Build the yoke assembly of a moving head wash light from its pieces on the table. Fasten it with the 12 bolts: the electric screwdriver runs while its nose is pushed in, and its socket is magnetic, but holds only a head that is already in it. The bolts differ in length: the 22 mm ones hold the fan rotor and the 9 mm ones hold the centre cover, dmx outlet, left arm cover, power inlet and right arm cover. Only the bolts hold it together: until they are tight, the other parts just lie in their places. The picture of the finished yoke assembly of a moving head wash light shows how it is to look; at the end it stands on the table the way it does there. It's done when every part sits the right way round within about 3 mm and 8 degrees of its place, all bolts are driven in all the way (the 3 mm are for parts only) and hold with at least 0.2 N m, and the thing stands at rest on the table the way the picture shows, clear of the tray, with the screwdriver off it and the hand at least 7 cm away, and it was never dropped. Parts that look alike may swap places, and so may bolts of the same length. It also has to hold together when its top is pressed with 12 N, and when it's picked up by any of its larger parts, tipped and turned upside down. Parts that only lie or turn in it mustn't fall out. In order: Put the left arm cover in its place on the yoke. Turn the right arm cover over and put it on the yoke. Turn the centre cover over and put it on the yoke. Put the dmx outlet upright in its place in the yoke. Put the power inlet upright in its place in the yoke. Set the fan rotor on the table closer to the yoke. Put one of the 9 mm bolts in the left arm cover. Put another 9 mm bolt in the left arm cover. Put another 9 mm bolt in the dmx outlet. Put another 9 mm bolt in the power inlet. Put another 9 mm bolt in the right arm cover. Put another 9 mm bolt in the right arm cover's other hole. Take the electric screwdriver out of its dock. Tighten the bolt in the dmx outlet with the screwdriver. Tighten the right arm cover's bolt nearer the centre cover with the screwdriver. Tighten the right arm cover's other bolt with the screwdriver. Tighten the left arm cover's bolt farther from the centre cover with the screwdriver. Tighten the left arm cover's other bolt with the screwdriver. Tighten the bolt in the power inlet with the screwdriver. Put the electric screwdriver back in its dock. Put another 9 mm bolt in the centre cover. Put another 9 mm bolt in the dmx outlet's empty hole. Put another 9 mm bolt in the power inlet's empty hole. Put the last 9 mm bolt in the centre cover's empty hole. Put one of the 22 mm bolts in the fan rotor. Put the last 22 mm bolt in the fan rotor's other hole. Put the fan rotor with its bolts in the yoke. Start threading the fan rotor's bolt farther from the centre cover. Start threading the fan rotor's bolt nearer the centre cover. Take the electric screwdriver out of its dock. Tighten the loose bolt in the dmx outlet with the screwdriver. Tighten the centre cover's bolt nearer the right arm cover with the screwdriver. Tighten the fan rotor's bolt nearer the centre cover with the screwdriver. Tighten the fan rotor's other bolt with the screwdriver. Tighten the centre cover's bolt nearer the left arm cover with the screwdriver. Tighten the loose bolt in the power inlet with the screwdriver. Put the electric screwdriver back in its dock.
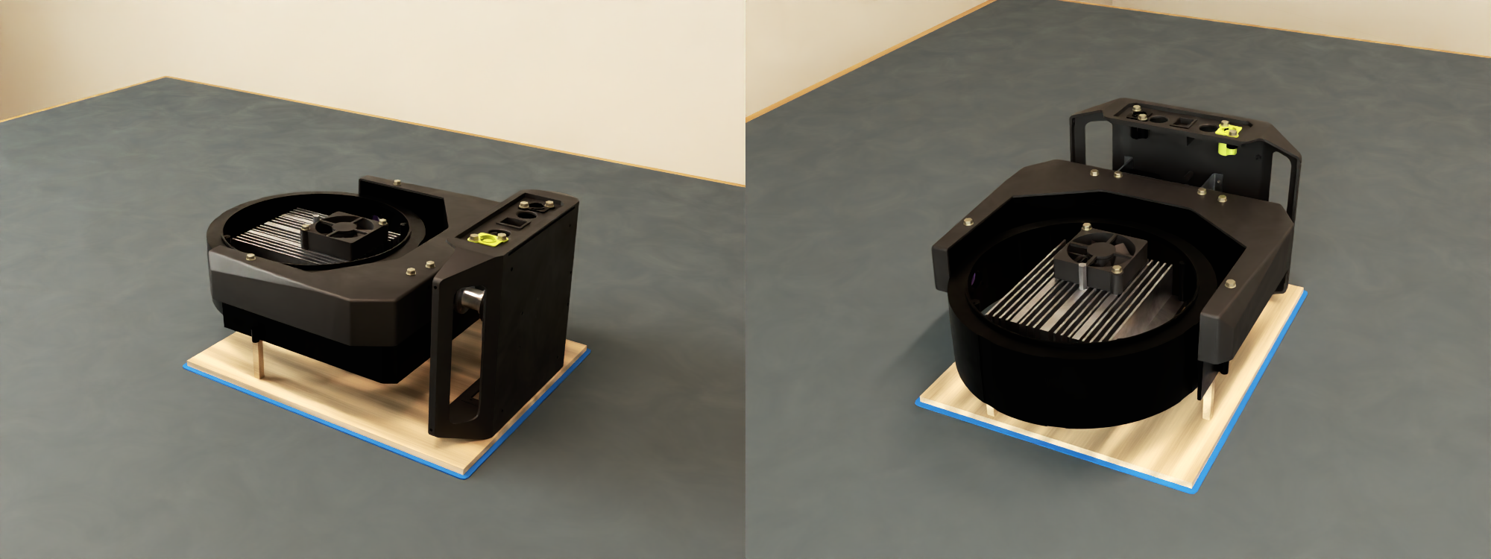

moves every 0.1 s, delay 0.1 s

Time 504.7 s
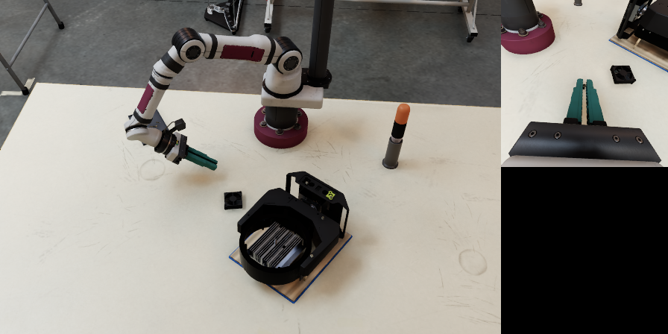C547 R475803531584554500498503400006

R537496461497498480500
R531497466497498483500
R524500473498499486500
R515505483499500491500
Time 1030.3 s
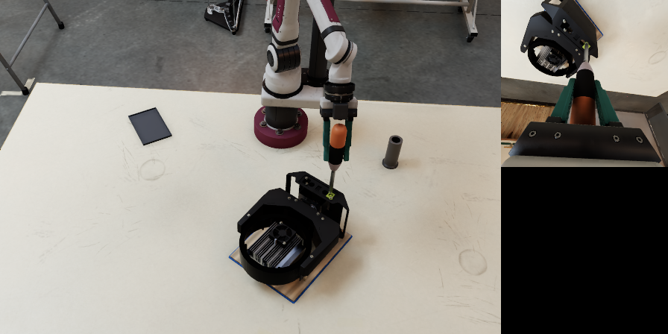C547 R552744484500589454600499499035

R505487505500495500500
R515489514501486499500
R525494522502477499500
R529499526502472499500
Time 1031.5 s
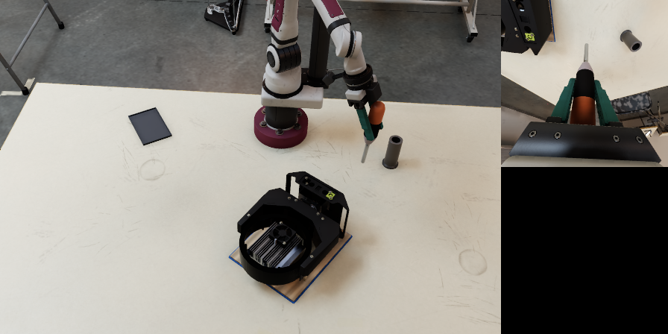C547 R579745510536592484557492582034

R530509524506471497500
R529509524506471496500
R528506526505471496500
R526504528503471496500
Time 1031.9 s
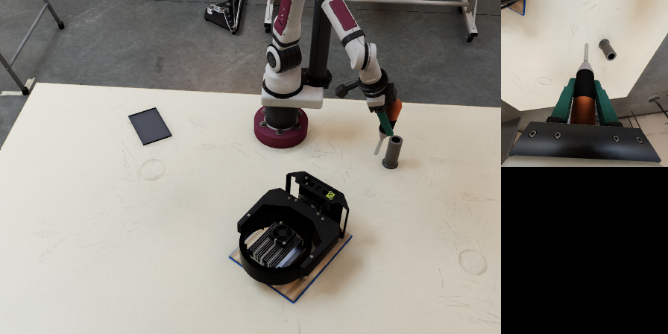C547 R591749520542590508517483597034

R525504531501472496500
R524502534499471495500
R522499536496472495500
R518498538493473494500
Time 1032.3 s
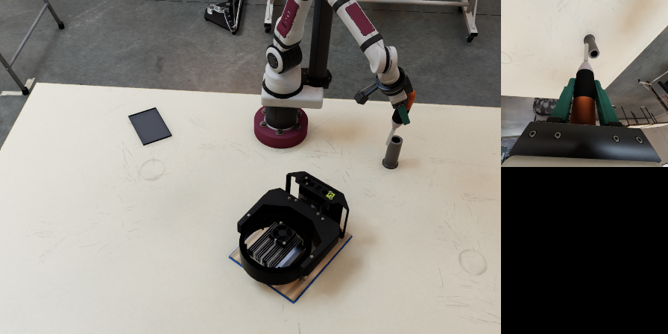C547 R601751533539588525475484596035

R514500537491474494500
R509510528492481495500
R505522519494488496500
R502531510497494497500
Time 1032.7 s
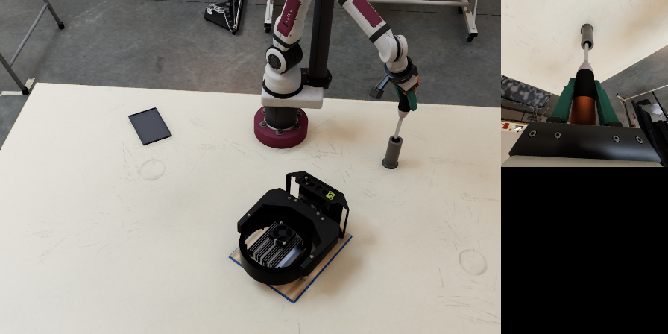C547 R605753546537589527447496585034

R500536503
R499535500
R499533500
R499527500
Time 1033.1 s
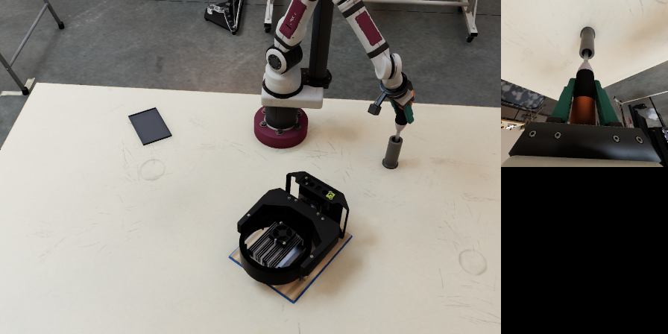C547 R606769548538588527443500582034

R499522499
R499517500
R499512500
R499508500
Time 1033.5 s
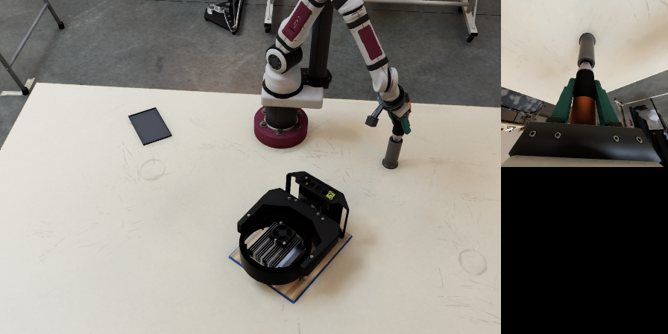C547 R606778548538588527443500582035

R500505500
R500502500
hold
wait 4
R500501500500500500515
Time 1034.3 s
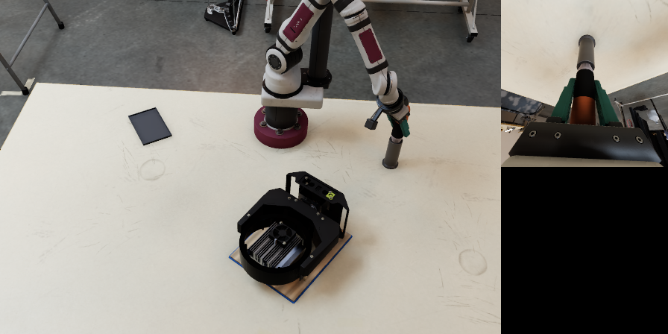C547 R606780548538588527443500582035

hold
R500500500500500500508
hold
R500500500500500500510
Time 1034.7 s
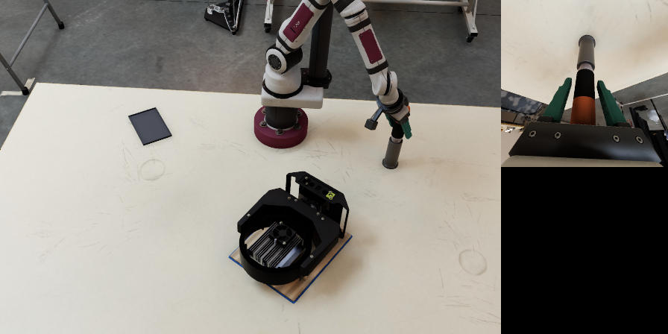C547 R606780548538588527443500582049

hold
hold
hold
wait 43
R498495499
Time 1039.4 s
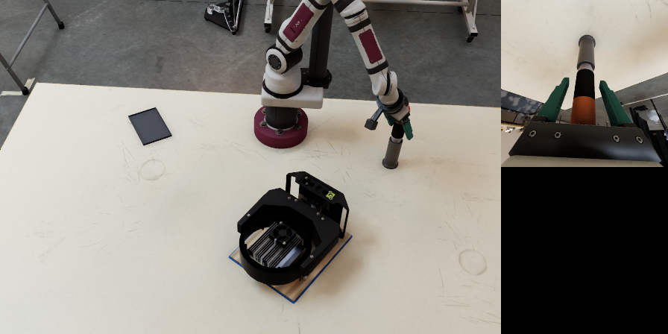C547 R606780548538588527443500582060

R495489497
R492483494
R490477493
R489474492
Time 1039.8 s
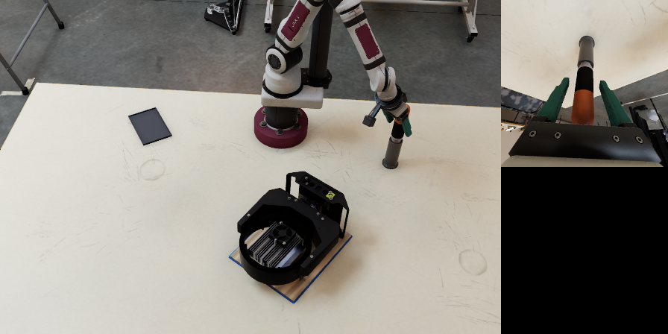C547 R604776547538588527443500582060

R489473492
R491478494
R493484496
R496491497
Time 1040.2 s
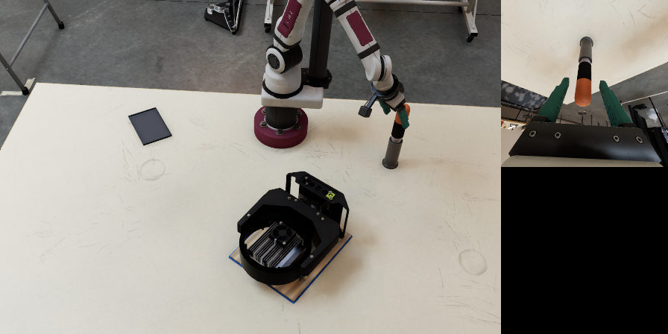C547 R599765544539588526443500582060

R499496498
hold
hold
hold
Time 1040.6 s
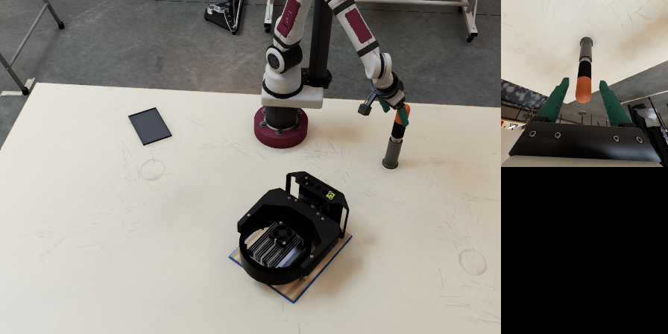C547 R598763543538588527443500582060

hold
hold
hold
hold
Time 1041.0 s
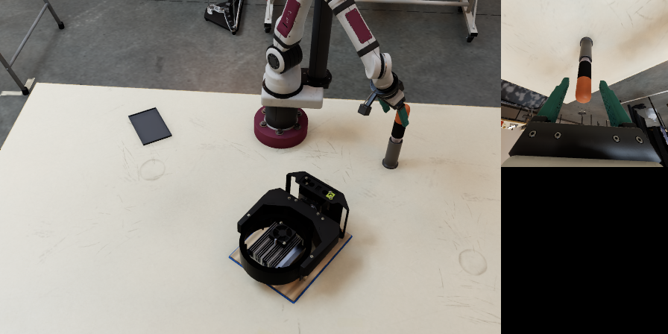C547 R598763543538588527443500582060

hold
hold
hold
hold
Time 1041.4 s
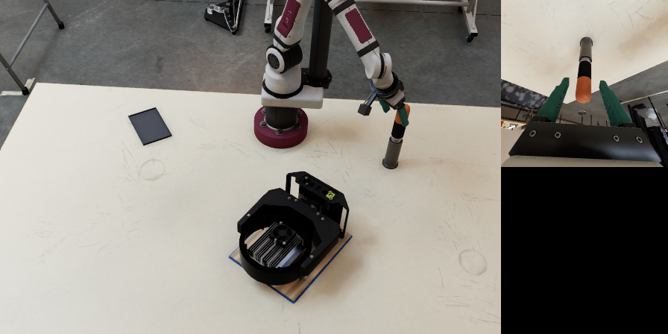C547 R598763543538588527443500582060

done
